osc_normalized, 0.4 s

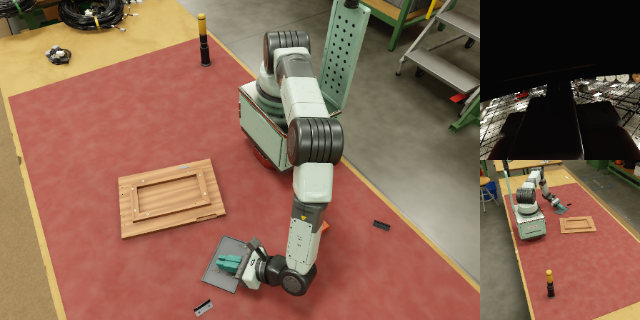R 384 265 781, 53 -73 -44, 81 59 1, 6. Camera 551 655 1690, -33 -57 -76, -86 51 -1

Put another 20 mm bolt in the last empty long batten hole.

[0.001, 0.003, 0.100, 0.001, 0.005, -0.007, 1.00]
